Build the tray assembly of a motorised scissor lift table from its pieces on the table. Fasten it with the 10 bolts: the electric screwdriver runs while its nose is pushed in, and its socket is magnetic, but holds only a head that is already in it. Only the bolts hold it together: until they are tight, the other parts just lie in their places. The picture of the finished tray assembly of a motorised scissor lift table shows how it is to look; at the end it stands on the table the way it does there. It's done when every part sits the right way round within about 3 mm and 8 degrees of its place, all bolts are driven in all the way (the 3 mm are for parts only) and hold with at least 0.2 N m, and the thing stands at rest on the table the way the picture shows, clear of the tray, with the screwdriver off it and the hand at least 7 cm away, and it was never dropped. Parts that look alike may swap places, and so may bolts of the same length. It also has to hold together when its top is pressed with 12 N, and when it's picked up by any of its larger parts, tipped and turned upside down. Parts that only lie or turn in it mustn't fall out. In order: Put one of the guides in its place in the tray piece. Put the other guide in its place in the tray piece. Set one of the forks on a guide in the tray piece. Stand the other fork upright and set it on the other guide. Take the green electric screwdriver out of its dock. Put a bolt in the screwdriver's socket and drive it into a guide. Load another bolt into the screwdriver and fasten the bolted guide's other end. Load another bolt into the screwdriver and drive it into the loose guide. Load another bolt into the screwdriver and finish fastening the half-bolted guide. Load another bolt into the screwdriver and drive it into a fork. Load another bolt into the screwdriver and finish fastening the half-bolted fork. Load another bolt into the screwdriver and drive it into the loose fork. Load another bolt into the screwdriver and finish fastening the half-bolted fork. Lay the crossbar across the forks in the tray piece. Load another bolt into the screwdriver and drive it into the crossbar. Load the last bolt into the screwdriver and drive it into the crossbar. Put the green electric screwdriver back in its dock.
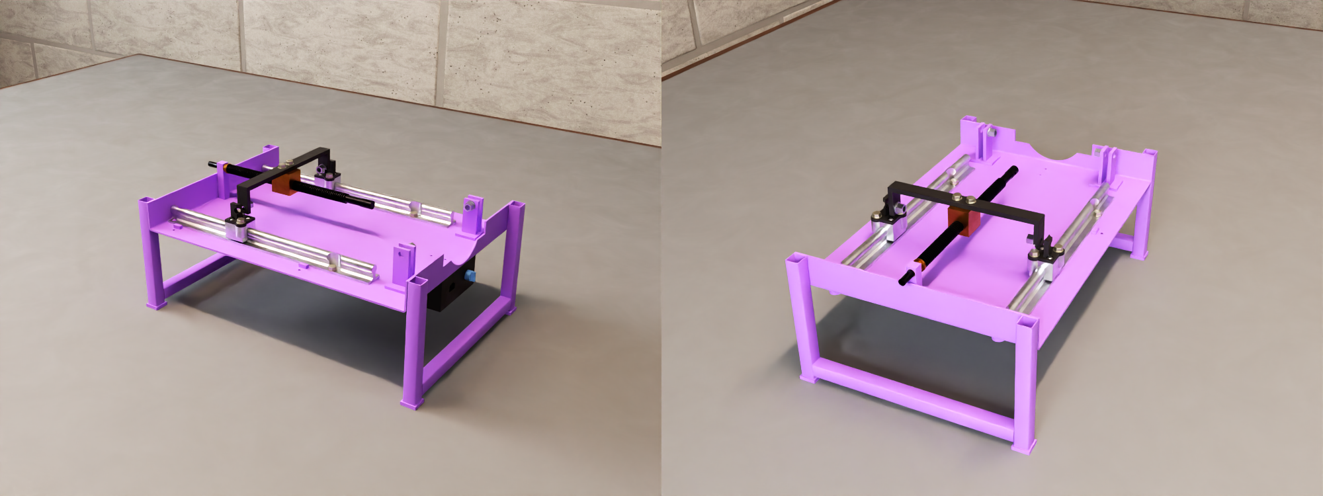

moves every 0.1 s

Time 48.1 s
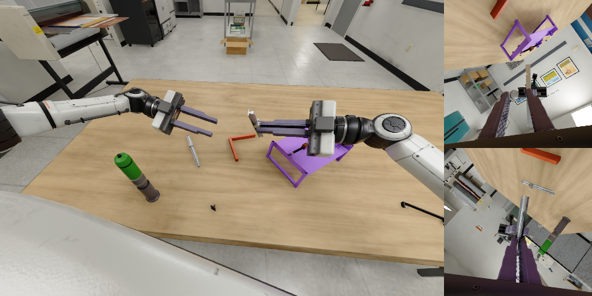C550 R532572329408526530487552416006e622567240 L500579336593521468538455581034e393548300 E518550

R547498504497498475500e515454506 L483469493500499524500
R548503505496498474500 L483469493501498525500
R549505504496497474500 L482470492501497525500
R550506503496497474500 L480472492500496525500
R550508503495497474500 L477476492501495525500
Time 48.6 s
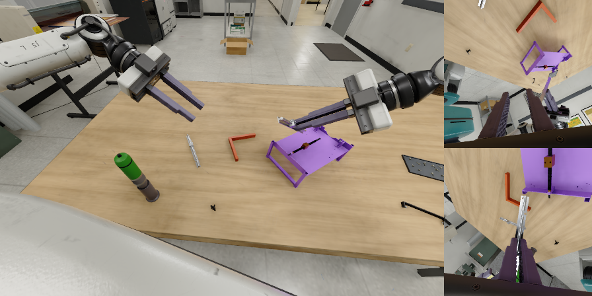C550 R556573330427564524513547413006e626546244 L491565333577558473550472582034e386532295 E518550

R549510503495497475500 L473482491502495525500e499478497
R546516503495496475500 L467490488502494525500
R544523503495495474500 L463496484502494525500
R538532503494495474500 L460502483502493524500
R533537503494495475500 L459505483503493524500
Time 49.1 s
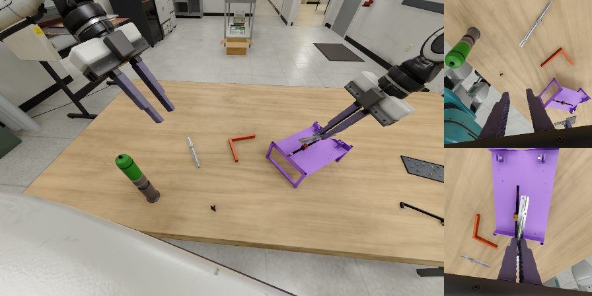C550 R581585332464593511537525410006e621536252 L472563326544588485547491588034e384526291 E518550

R530540502494495477500 L459510483504493524500
R527540502494496480500 L461513484505493524500
R520537501496497484500 L466514487504494521500
R513533500497497489500e493506507 L472513490503495517500
R507528500 L480509493502496513500e500498498
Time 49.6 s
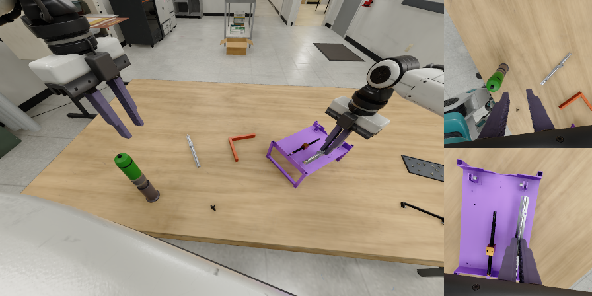C550 R595605332498600500548501412006e615537260 L450568319505600498536500593034e382524288 E518550

R502521500500499498500 L488505495501498508500
R500514499 L495502497501500504500
R499510499500500500500
hold
hold
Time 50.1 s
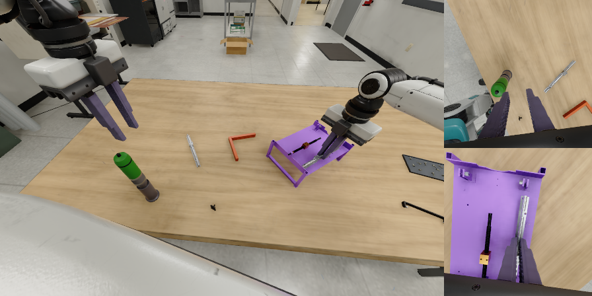C550 R595611332499600500548500412006e614540260 L447569318499600499535501594034e382523287 E518550

hold
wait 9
R500501500
R501502499
R501503498
R501505498
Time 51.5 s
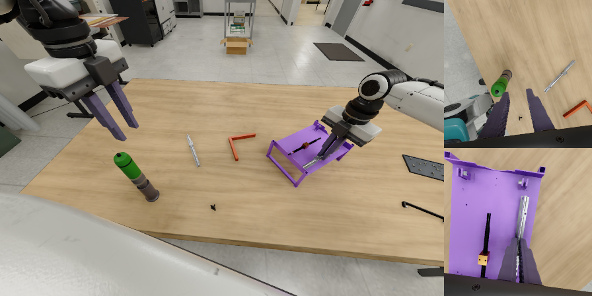C550 R595612332498600500548501412006e615540260 L447569318499600499535501594034e382523287 E518550

R500505499499500499500
R500504500
R499503500
R500503500
hold
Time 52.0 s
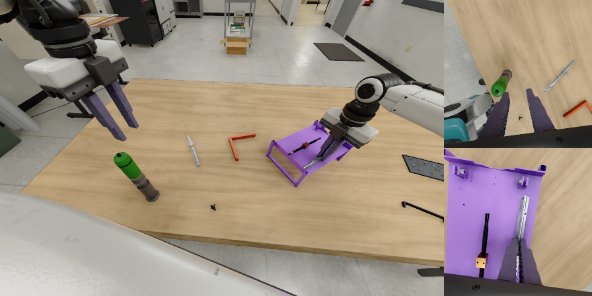C550 R595614332499600499548500412006e614541260 L447569318499600499535501594034e382523287 E518550

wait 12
R500501500500500500514
R500501500500500500511
R500501499
hold
R500499500
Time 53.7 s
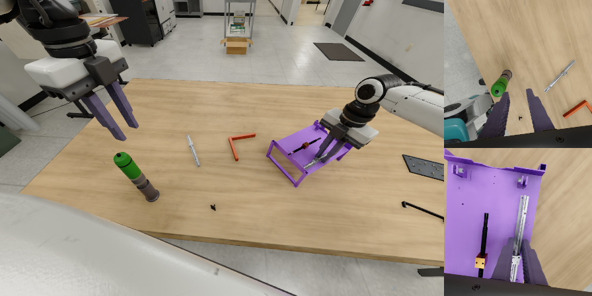C550 R595614331499600499548499412017e614541260 L447569318499600499535501594034e382523287 E518550

hold
hold
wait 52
R500498500 L500498500
R500495500 L500495500
R501490500 L500493500
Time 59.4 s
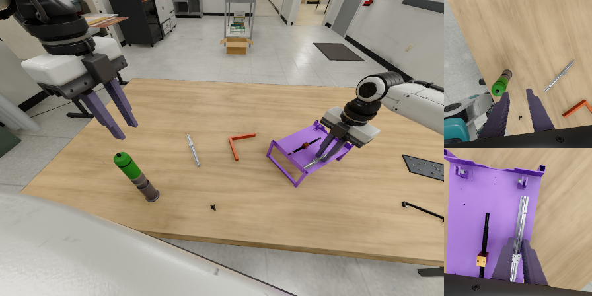C550 R595613331499600499548499412017e614540260 L447568318499600499535501594034e382523287 E518550

R501485500 L501490502500501500500
R502482495 L503492505500503500500
R503482487 L506501510499506500500
R505484478e517490481 L510513516500510500488
R506489467 L513526521500513500500
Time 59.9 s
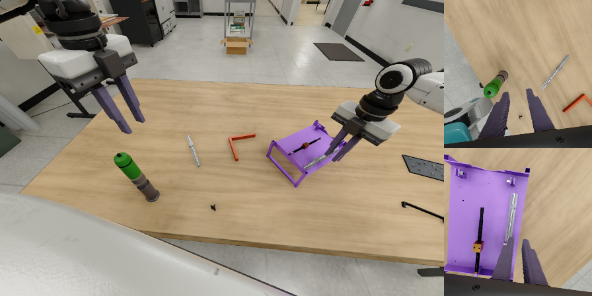C550 R597604324499600500548500412017e619537255 L451569323499600499546501589034e385521291 E518550

R507493459 L515534524500514500500
R509496456 L515537526501515500500
R510497455 L515538527501516500500
R509497453 L515538527501516500500
R509497452e517496456 L516538526501516500500
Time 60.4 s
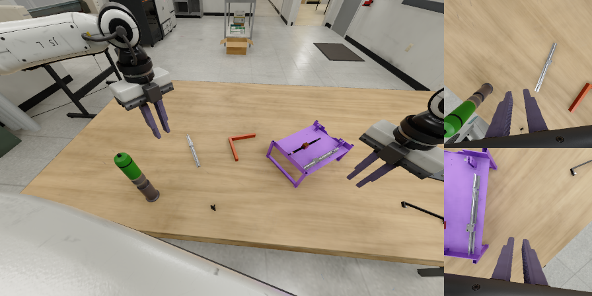C550 R601601299500600500548500412017e632536233 L459590337498600498570503571022e393524300 E518550

R509497452499500501500 L517538526501516499500
R509497455 L517538526501516499500e520507517
R509497461 L517538526501515500500
R508498469 L517537527501515500500
R506500478 L516537526501515499500
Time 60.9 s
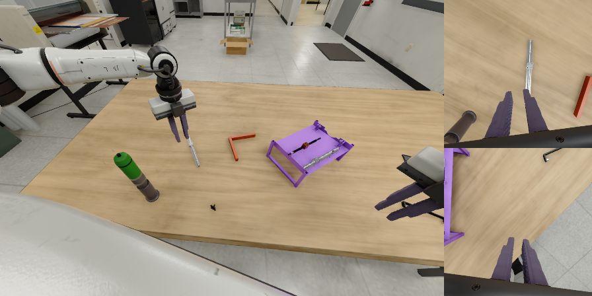C550 R606599278499600500548501412017e637535211 L469611351498600499588503547022e405529310 E518550

R503501487 L514536523501514499500
R501500495 L510532518501511499500
R500500499500500500500 L507525513501507500500
L504516507501504500500
L502509503
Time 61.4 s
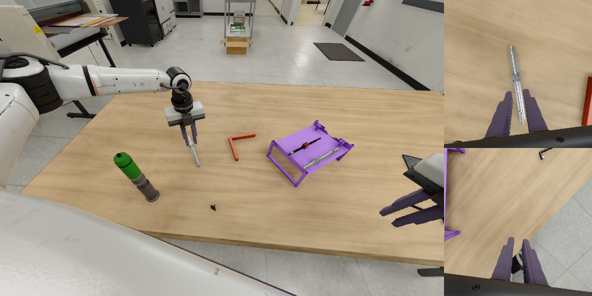C550 R606600276499600500548500412017e637535207 L473625358498600499594502533022e415536315 E518550

hold
hold
hold
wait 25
L500501500
L499504500
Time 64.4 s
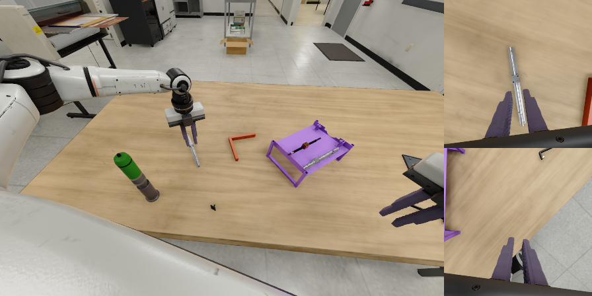C550 R606600276499600500548500412017e637535207 L473625359498600500594502534022e415536315 E518550

L499509500
L500514499
L501516499
L500515500
L500513500
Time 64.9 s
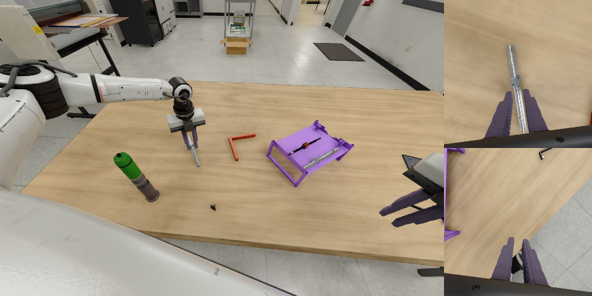C550 R606600276499600500548500412017e637535207 L473632358498600500594502534022e416540316 E518550

L500510500
L500507500
L499505500
L499503500
Le500497500
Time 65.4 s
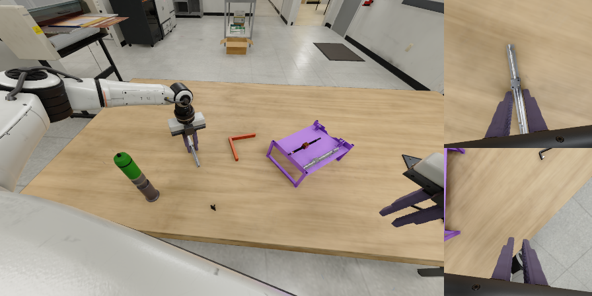C550 R606600276499600500548500412017e637535207 L473636358498600500594502533022e416541316 E518550

hold
hold
L500500500500500500478
hold
hold
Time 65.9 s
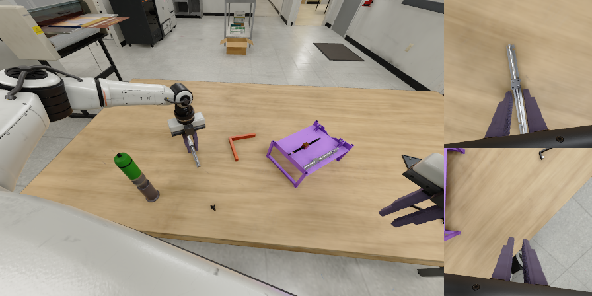C550 R606600276499600500548500412017e637535207 L473636358498600500594502534022e416541316 E518550

hold
hold
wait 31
L500499500
L500496500
L500491500
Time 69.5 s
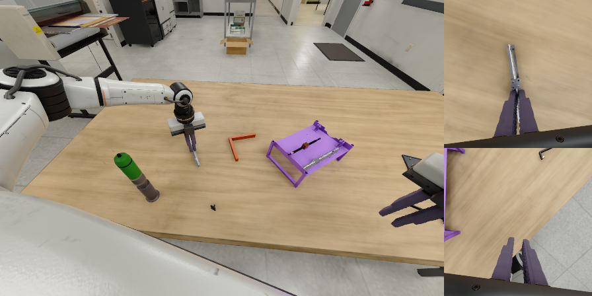C550 R606600276499600500548500412017e637535207 L473635358498600500594502533006e416540316 E518550

L499484500
L500477500
L500469499
L500462500
L500456500
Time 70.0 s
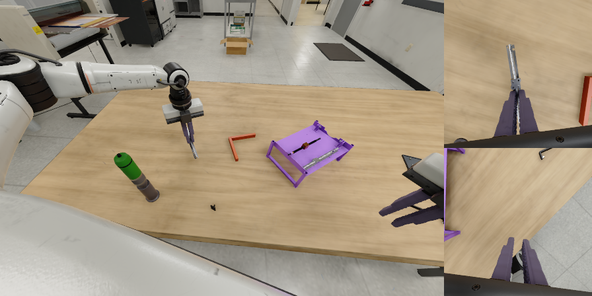C550 R606600276499600500548500412017e637535207 L473619358499600500594501534006e413535315 E518550

L500454501
L499454501
L499455500e499480498
L501460500
L501468500
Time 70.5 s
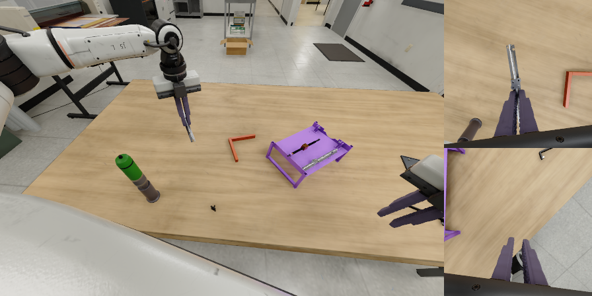C550 R606601276499600500548500412017e637536207 L473598359499600500594501534006e412526314 E518550

L500478499
L500486500
L500494500
hold
hold
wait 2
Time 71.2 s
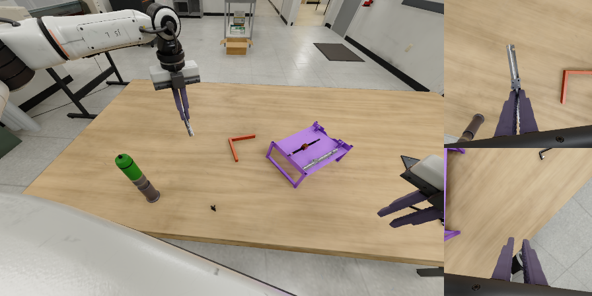C550 R606601276499600500548500412017e637536207 L472591358498600500594502534006e412524313 E518550

R501500498 L502500500 B500500496
R503500495500501500500 L506500501500501500500 B500500488
R505500492500502500500 L512499502500502500500 B500500480
R506501489500503500500 L516499502501503500500 B500500473
R507501487500504500500 L516500502501503500500 B500500466
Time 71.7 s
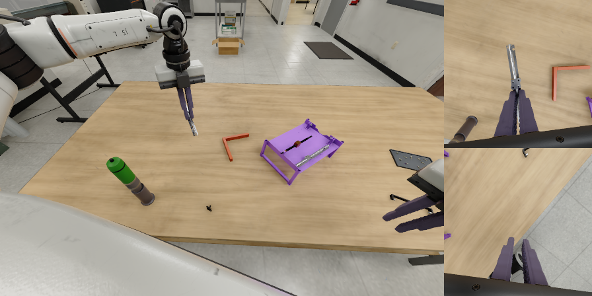C550 R608601273499600500546500411017e637536203 L477591359499600500595501531006e416523315 E518550

R507500487500503500500 L516500502500503500500 B500500459
R506500488500503500500 L516500502500503500500 B500500453
R506500488500503500500 L516500502501503500500 B500500447
R506500489500503500500 L515499502501503500500 B500500441
R505500489499503500500 L514499501500503500500 B500500435
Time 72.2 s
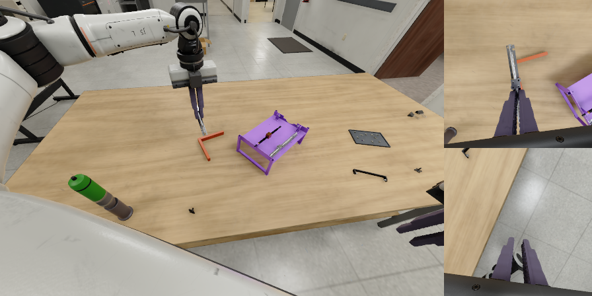C550 R611601266499600500541501409017e636536191 L485591360498600500597502526006e426523319 E518550

R504500490499503500500 L513500501500503500500 B500500431
R504500491500502500500 L511500501 B500500428
R504500492500501500500 L509499500501502499500 B500500424
R503500493500501500500 L508499500 B500500421
R502500494500502500500 L507500501500501500500 B500500420
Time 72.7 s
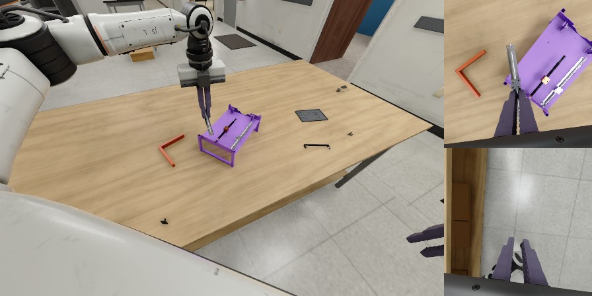C550 R614601262499600500537500407017e635536185 L491591360499600501598501521006e432523321 E518550

R502500496 L506500501500501500500 B500500419
R501500498 L504500500 B500500419
B500500419
L500500500 B500500420
L499500500 B500500421
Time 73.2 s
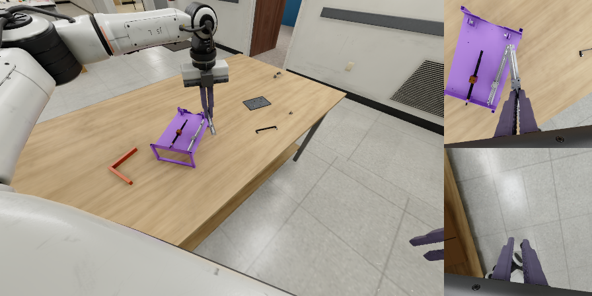C550 R614601260499600500535501407017e635536188 L493591361499600500598501520006e430523319 E518550

R499500501 L497500499 B500500424
R499500503 L495500499500499500500 B500500427
R498500505500499500500 L493500500 B500500431
R497500507500498500500 L492500500500499500500 B500500436
R497500508499498500500 L491500499500498500500 B500500441
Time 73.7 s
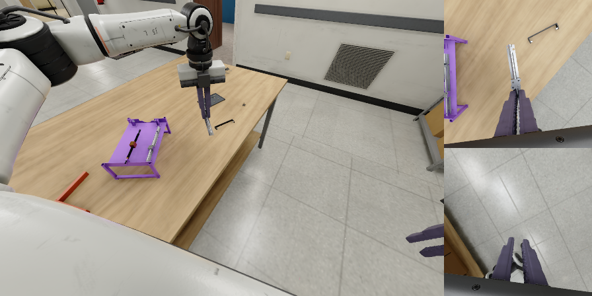C550 R613601262499600500536501407017e635536187 L491591360499600500598501521006e430523320 E518550

R496499508499498500500 L489500499500498500500e491496496 B500500446
R496499509500498500500 L488500499500498500500 B500500452
R495500510500497500500 L487498499500497500500 B500500459
R494500511500497500500 L486499499500497500500 B500500466
R494500512500497500500 L485500499500497500500 B500500473
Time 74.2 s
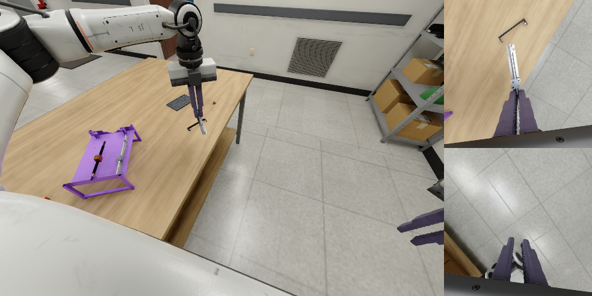C550 R611600267499600499541500409017e636536196 L484589360498600500597502526006e423521318 E518550

R494500512500497500500 L484500498500497500500 B500500480
R493500512500497500500 L483500498500497500500 B500500488
R493500513500497500500 L483500498500497500500 B501500495
R493500512500497500500 L484500498500497500500 B505500499
R495500509500497500500 L487500498499497500500 B513500500
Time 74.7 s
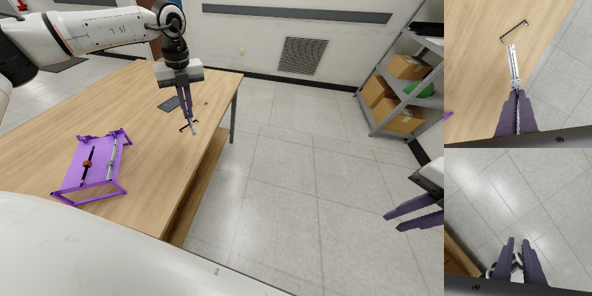C550 R607600274499600499547500412017e637536206 L475589359498600501595501532006e414522314 E518550

R498500506 L493501499 B522500500
R499501505 L497501500 B532500500
B540500500
L500501501500500500500 B547500500
B553500500
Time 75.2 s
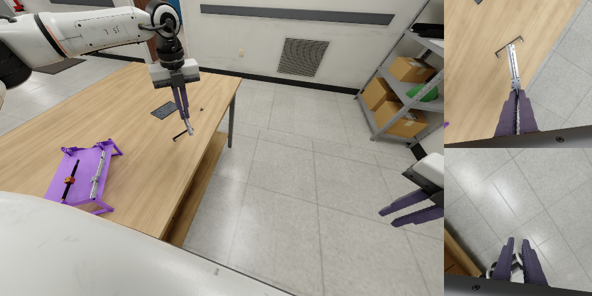C550 R606600276499600499548500412017e637536208 L473590358499600500594501534006e412522313 E518550

B559500500
B563500500
B566500501
B567500501
B567500500
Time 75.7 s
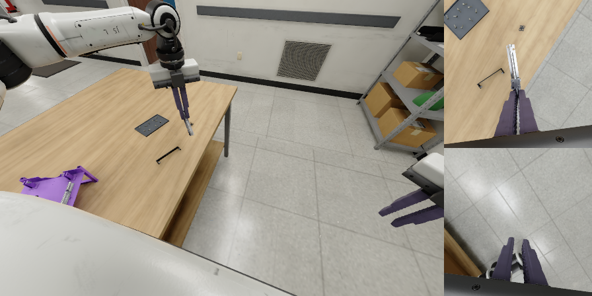C550 R606600276499600499548500412017e637536208 L473590358499600500594501534006e412522313 E518550

B566500500
L500499500 B564500500
B561500500
B556500500
B550500500
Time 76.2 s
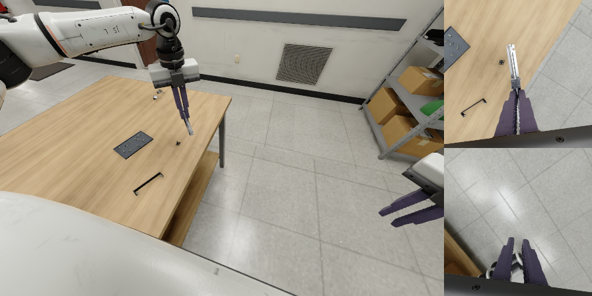C550 R606600276499600499548500412017e637536207 L473590358498600500594502534006e412522313 E518550

B542500500
B534500500
B526500500
L500499499501500500500 B518500500
B509500500
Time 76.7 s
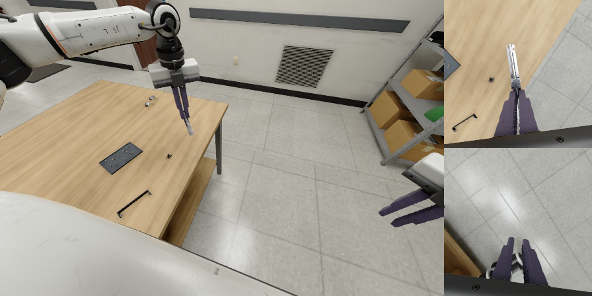C550 R606600276499600499548500412017e637536208 L473590358498600500594502534006e412522313 E518550

R499499500e500496500 L498499499 B502500505
R496499504501498500500 L492499498500498500500 B499500516
R492500511501496500500 L483500496500496499500 B499500529
R489501517500496499500 L476502495500495499500 B500500542
R487500520500495499500 L474500494500495500500 B501500553
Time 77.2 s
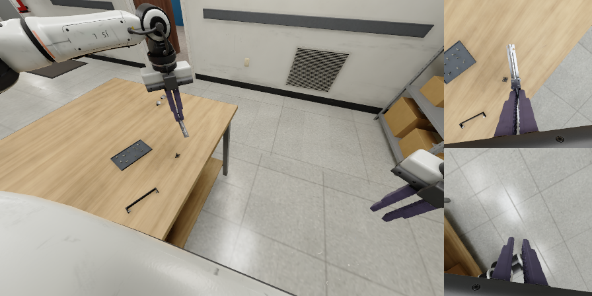C550 R604601279498600500551501414017e636536216 L467591357499600501593501537006e404523308 E518550

R487499518500495500500 L475500494499495500500 B501500561
R489499515500496500500 L478500494499496500500 B500500568
R491500512500496500500 L482499494500497501500 B500500572
R493500509 L487499496500497501500 B500500573
R496500505 L494500498 B500500571
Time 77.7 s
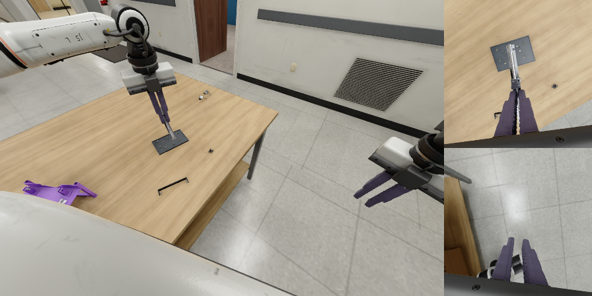C550 R598601288499600499558500419017e635537223 L455591354498600500589501545006e398525305 E518550

R500500500 L500500500 B500500566
R503500495 L506499501500502500500 B500500559
R507500492501502500500 L512499503500503500500 B500500550
R509500489500504500500 L517500505500503500500 B500500539
R511500485500504500500 L522500506500504500500 B500500526
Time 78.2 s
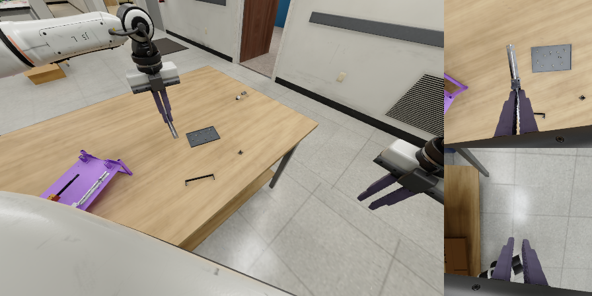C550 R600601286499600500556500417017e636537221 L458591355499600500590501543006e400524306 E518550

R513501481500505500500 L526500507500505501500 B500500512
R514500479500505500500 L528499506501506501500
R512500483500505501500 L524499505501505500500
R507500489 L515500503
R503500495500501500500 L506500502500501499500
